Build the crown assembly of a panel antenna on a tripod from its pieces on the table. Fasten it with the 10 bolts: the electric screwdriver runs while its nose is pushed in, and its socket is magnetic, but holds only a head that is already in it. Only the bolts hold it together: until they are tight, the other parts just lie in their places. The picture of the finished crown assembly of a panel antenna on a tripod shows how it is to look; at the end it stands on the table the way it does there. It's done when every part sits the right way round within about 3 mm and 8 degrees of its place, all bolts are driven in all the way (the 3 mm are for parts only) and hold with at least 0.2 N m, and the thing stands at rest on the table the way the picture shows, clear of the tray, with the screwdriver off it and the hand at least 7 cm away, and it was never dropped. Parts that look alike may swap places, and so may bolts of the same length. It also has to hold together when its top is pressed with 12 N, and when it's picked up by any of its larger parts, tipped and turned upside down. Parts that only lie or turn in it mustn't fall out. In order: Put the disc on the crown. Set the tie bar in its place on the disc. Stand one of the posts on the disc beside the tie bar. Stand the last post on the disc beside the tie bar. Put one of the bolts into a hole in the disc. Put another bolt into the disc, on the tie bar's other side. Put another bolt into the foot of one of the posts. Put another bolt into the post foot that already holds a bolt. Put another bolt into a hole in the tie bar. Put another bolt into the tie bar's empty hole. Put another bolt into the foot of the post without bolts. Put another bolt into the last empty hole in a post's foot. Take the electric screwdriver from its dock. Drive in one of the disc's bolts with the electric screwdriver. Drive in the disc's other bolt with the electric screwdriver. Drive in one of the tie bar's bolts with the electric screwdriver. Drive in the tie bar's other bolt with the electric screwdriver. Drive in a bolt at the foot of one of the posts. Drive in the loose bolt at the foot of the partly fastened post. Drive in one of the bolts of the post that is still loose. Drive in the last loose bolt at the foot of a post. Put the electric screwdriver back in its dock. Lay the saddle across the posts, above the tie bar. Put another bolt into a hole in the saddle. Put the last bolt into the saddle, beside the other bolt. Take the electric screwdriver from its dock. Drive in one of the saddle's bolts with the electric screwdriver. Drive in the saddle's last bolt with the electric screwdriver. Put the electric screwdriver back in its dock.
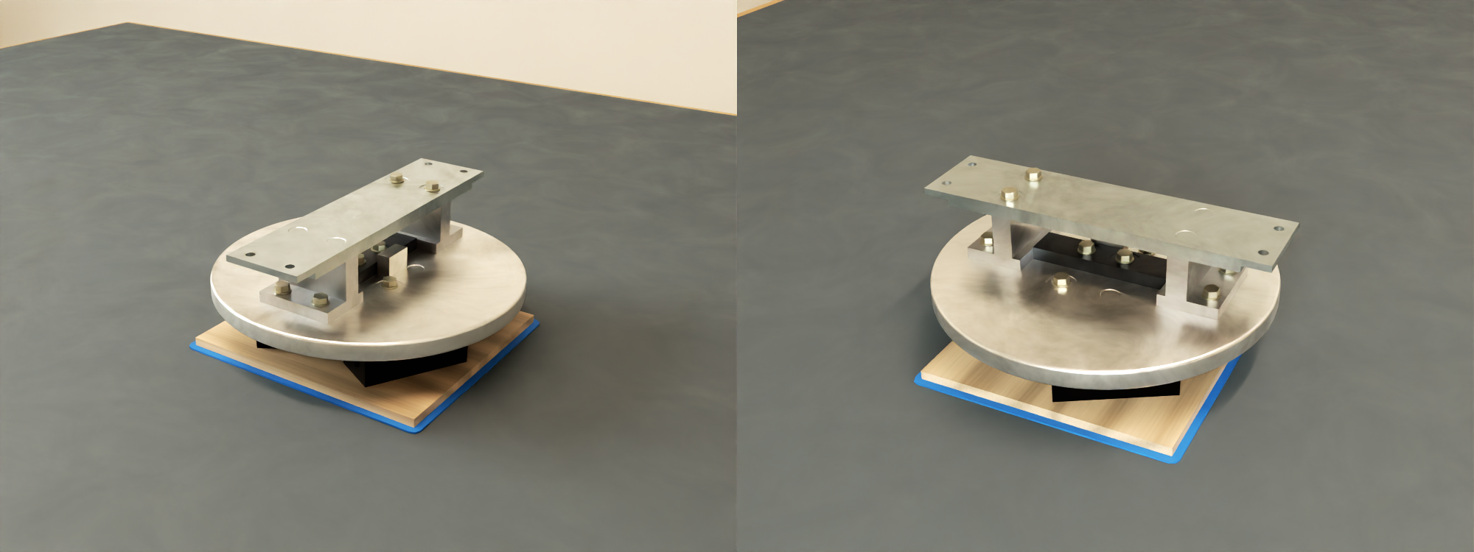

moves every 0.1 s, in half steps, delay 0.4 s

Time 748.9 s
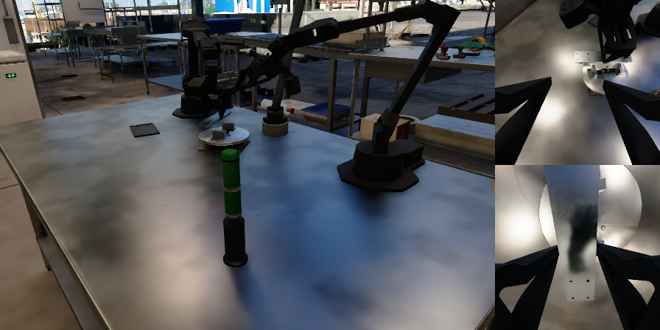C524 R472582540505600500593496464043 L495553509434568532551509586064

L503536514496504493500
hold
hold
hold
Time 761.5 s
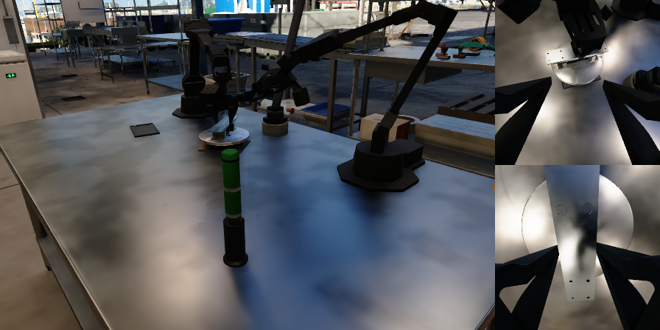C524 R478589543505600500596495473043 L505564524442571541561504579064

hold
R501484496
R501488494498502499500
R501490496
R501492496
R501494496498500500500
R503494493498500499500
R504494489496500499500
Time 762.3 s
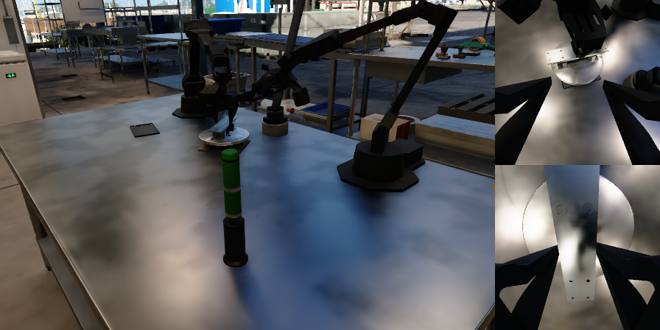C524 R478589543505600501596496473043 L505564524442571541561504579064

R505492485493500497500
hold
R504490489
R503490497498500499500
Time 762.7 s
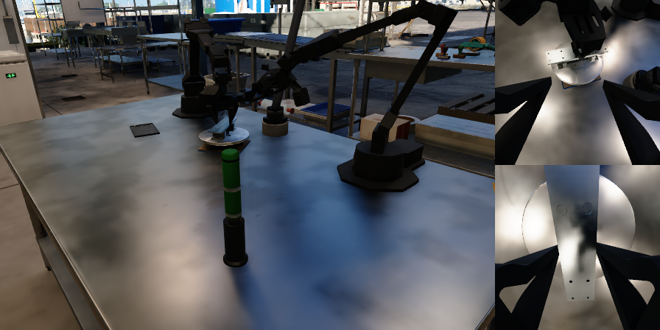C524 R478589543505600501596496472043 L505564524442571541561504579064

R503490503500500500500
R501490506502500501500
R501490504
R501494498500502500500
R503496493498504499500
R502496491
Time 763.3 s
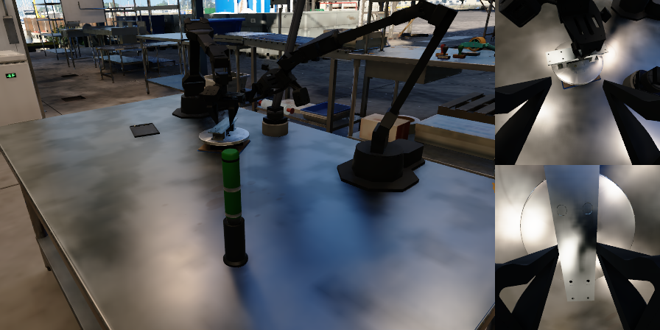C524 R478590543505600501596496473043 L505564524442571541561504579064

hold
R501494494
hold
hold
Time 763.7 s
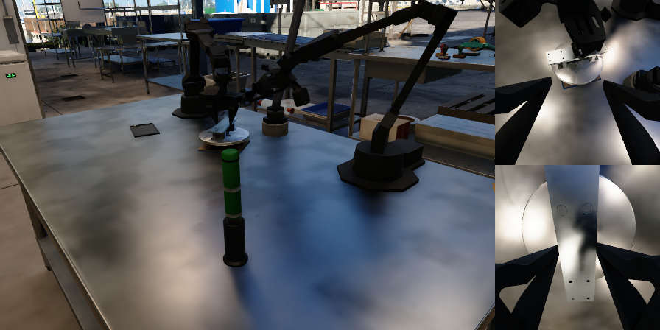C524 R478590543504600502596496473043 L505564524442571541561504579064

hold
hold
hold
hold
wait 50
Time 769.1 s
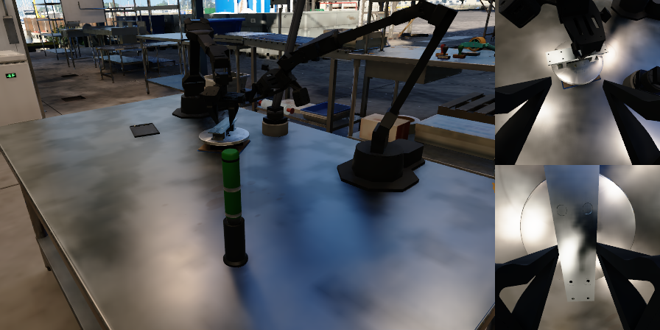C524 R478590543504600502596496473043 L505564524442571541561504579064

hold
R501494494498502499514
R501494494498502499506
hold
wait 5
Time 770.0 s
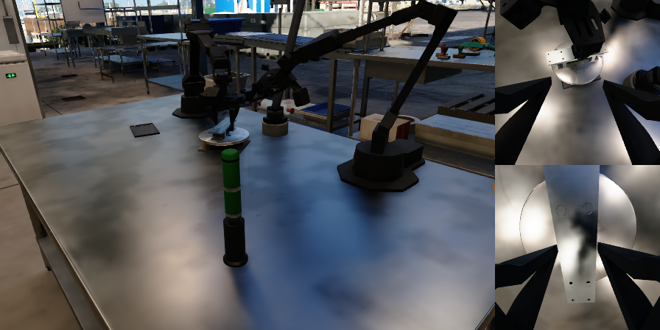C524 R478590543504600502596496473049 L505564524442571541561504579064

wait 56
R501488494496500499500
hold
R501482494 L499490502500500502500
R503458493493500497500 L505490495495502497500
R500432492491500496503 L511492487489504490500
R489412490491498496500 L523490476483506481500
R471404492491494496491 L529488466478506476500
R434424497491490496500 L537490456473506473500
R400452501493488496485 L540488451473506472500
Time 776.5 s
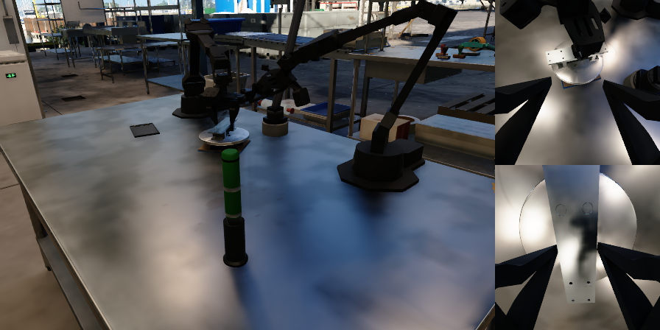C524 R478590543504600502596497473049 L505565523443572540561504579064

R372474508493488496500 L543484447473504472500
R362486514493486497494 L544480442472502470500
R363490522493486497500 L547474438470502470500
R368490531493484496495 L548470435470500470500
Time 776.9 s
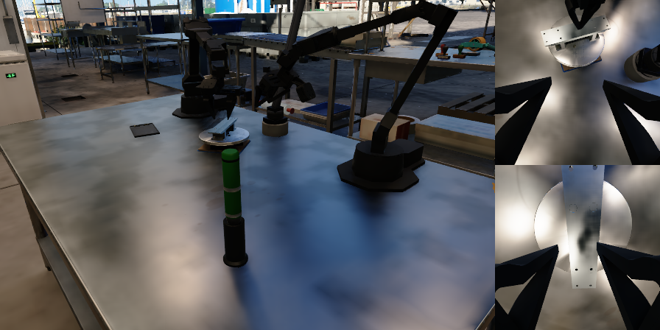C524 R475583543505600503597496477043 L510567518457584532565504576064

R372492541493484496500 L550466435471498472500
R373494546493484496494 L549464437473496473500
R378496556493484497500 L541462447478496478500
R381498563493482497494 L529466458484496483500
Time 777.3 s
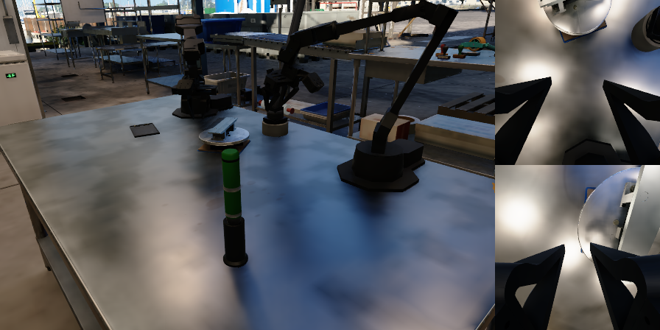C524 R453584545506600504599495486031 L519568509475595518567504574064

R388498572491482498500 L517472475
R392500581491482496500
R399502588491482496500 L499482496499500504500
R406504596491482496500
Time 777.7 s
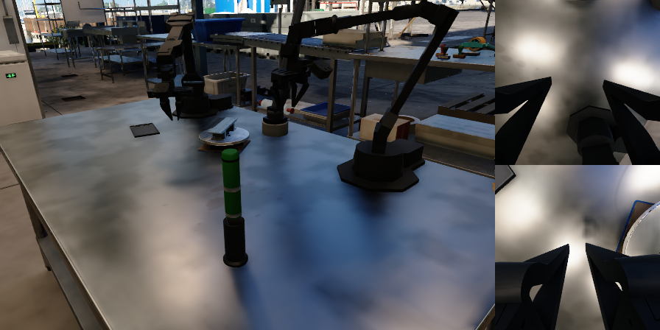C524 R432587553508600505600492497020 L527565499494600501567503574064

R415508602491482498500
R423510607491482498503
R434514612489482498500
R443516616489482498495
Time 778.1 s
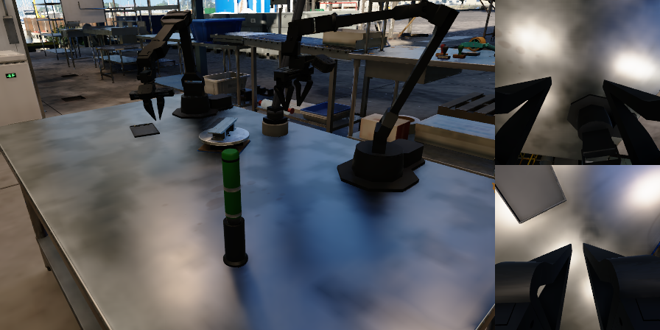C524 R414590566510599504599490509014 L530564496500600496567503575064

R453516614489484498500
R463514605491484498500
R476510582492488500500
R487504559494492499500
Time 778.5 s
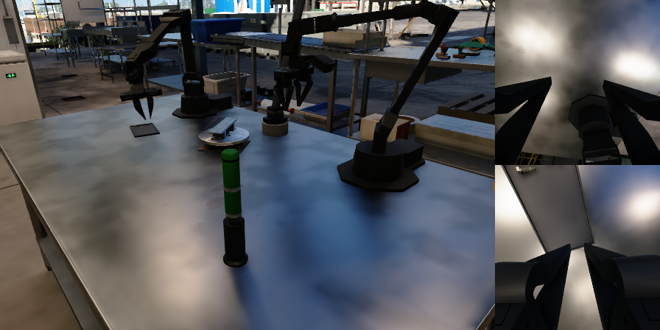C524 R401594584513599504597487522017 L530564496499600496567503574064

R493498530494496501500
hold
hold
hold
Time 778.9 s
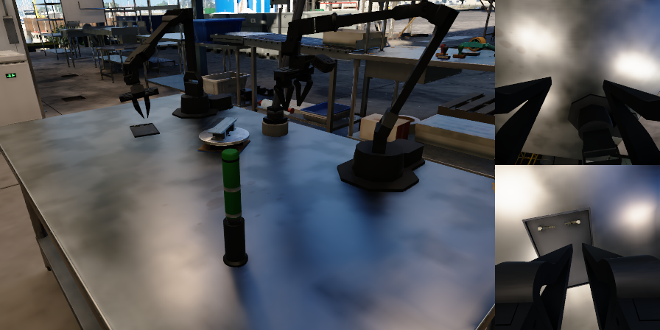C524 R394598602515599502593485532012 L530564496499600496567503574064

hold
hold
hold
hold
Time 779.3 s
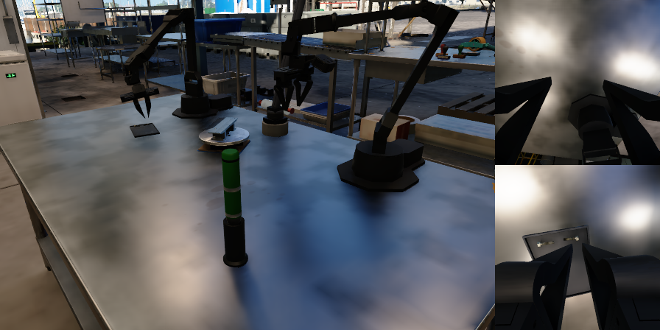C524 R394599606516599501593485534012 L530564496499600496567503574064

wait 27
R496498501497498503500
R495510505499492502500
R496522509499488502500
R498530509500488502500
R499530506
R501526504
R502518501
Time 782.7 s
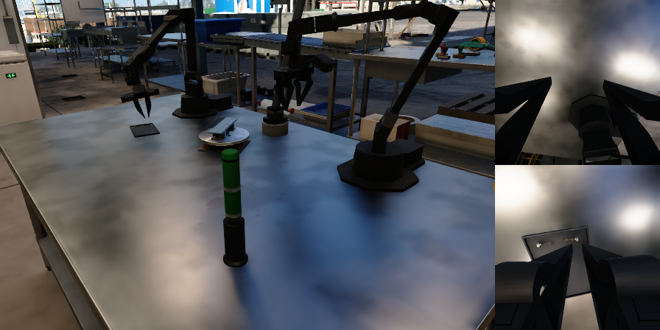C524 R394599606515599501592485536012 L530563496499600496567504574064

hold
hold
R500502498
hold
